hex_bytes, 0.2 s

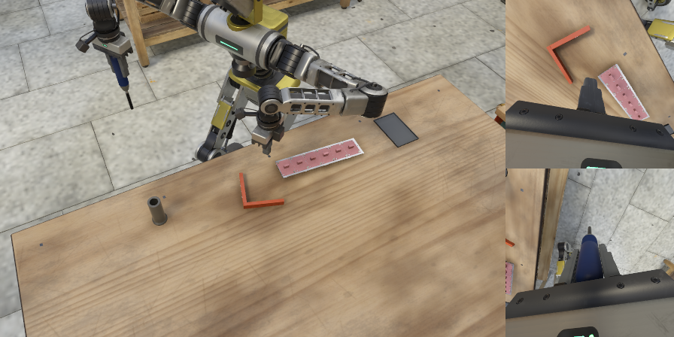R -404 810 983, 0 100 0, -87 0 50, 32. L 48 945 780, 0 100 1, 49 0 87, 0. Base. Camera 1876, 0 80 60, 100 0 0

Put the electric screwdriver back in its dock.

8197D27FD7F67F87D8FFF7D98227F58058087D1FFF801800997
